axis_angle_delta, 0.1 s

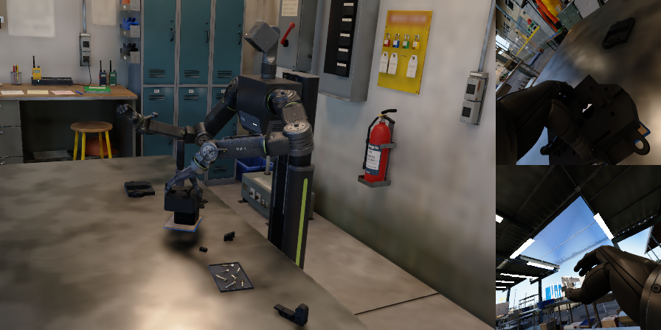R 578 -225 305, 26 97 0, 64 -17 75, 32, tips 13 17 104, 18 61 105, 3 61 105, -10 62 102, -23 63 92. L 495 261 109, 0 -1 -100, -82 57 0, 81, tips 14 19 99, 18 -96 99, 4 -96 101, -10 -95 99, -24 -92 82. Base. Camera 1017 1779 699, -43 -86 -28, -90 43 6

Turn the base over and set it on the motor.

right position: 0.0 0.0 0.0; rotation: 0.30 0.87 0.38 0.1; thumb: 0.0 0.0 0.0; index: 0.0 0.0 0.0; middle: 0.1 0.0 0.0; ring: 0.0 0.0 0.0; little: 0.0 0.0 0.0
left position: 0.1 0.0 -0.6; rotation: -0.95 0.32 0.03 0.5; thumb: -0.3 -2.4 0.6; index: 0.0 1.8 0.5; middle: 0.1 1.0 0.2; ring: 0.0 0.9 0.3; little: 0.0 -0.1 0.0
base: 0.0 0.0 0.0
